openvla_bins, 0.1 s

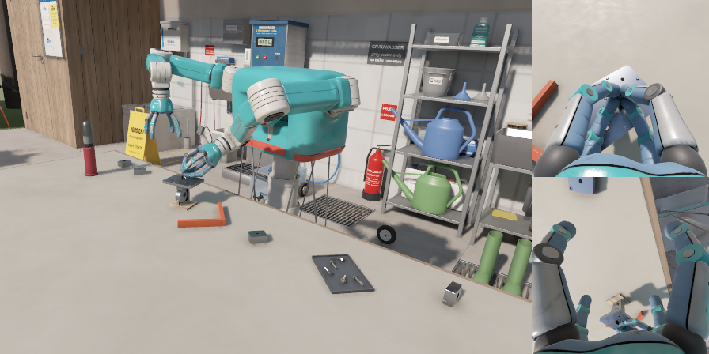R -376 -161 1366, -5 95 31, 96 14 -26, 120, tips 0 -67 123, 67 0 124, 0 67 123, -67 0 123. L -253 -19 1170, -76 56 -32, -63 -75 19, 6, tips 0 9 122, 9 0 122, 0 -10 122, -10 0 122. Base. Camera 470, 6 -95 -31

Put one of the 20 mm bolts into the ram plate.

128 128 128 128 128 128 243 128 128 128 128 128 128 128 128 128 128 128 128 128 129 128 128 128 128 0 128 128 128 128 128 128 128 128 128 128 128 128 128 128 128
